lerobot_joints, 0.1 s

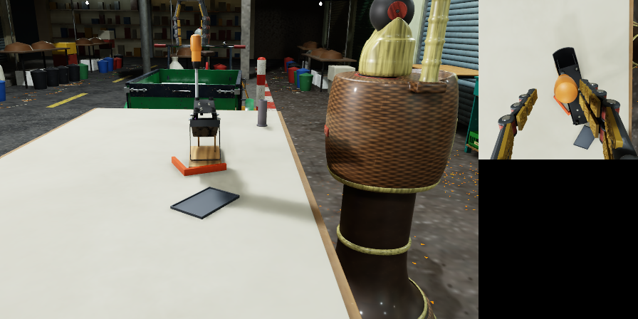R joints 3 25 6 91 0 58 -86, 654 -31 367, -1 0 -100, -99 12 1, 72. Torso joints 286. Base. Camera 454 1289 400, 3 -95 -31, -100 -3 1
{"j1.pos": 2.9, "j2.pos": 25.2, "j3.pos": 5.6, "j4.pos": 91.0, "j5.pos": 0.1, "j6.pos": 58.1, "j7.pos": -86.0, "grip.pos": 54, "t1.pos": 286.2, "forward.pos": 0.0, "left.pos": 0.0, "turn_left.pos": 0.0}

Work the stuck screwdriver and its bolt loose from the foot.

{"j1.pos": 3.0, "j2.pos": 25.2, "j3.pos": 5.9, "j4.pos": 90.6, "j5.pos": 0.2, "j6.pos": 58.4, "j7.pos": -61.3, "grip.pos": 54, "t1.pos": 286.2, "forward.pos": -0.1, "left.pos": 0.0, "turn_left.pos": 0.0}
